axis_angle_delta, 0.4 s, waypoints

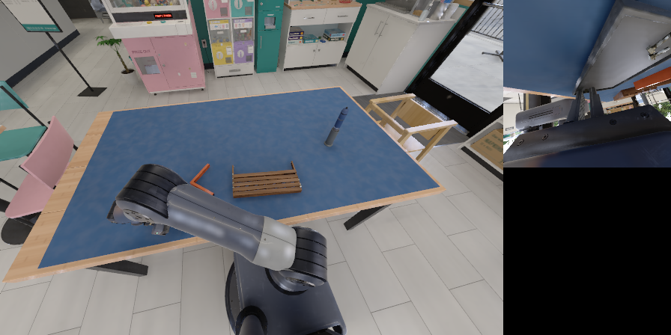R 287 337 18, -11 -78 -62, 99 -13 0, 12. Base. Camera 13 140 687, 59 -12 -80, -20 -98 0

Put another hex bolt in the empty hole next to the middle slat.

position: 0.0 0.0 0.0; gripper: 1.0
base: 0.0 -0.1 0.0
